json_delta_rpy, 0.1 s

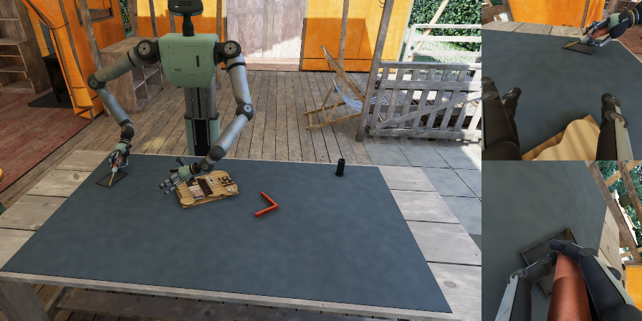R 407 -388 54, 83 -2 -56, 45 -56 69, 25, tips 0 -13 142, 23 -9 143, 0 30 148, -23 -2 144. L 530 -49 85, 0 -91 -42, -100 0 0, 126, tips 0 76 145, 23 -102 130, 0 -74 147, -23 -102 129. Base. Camera 1805 460 987, -85 -9 -52, -10 100 0

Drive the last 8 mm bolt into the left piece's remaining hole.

{"right": {"position": {"x": 0.0, "y": 1.0, "z": 0.3}, "rotation": {"roll": 3.5, "pitch": 0.2, "yaw": -2.1}, "grip": 0.08}}
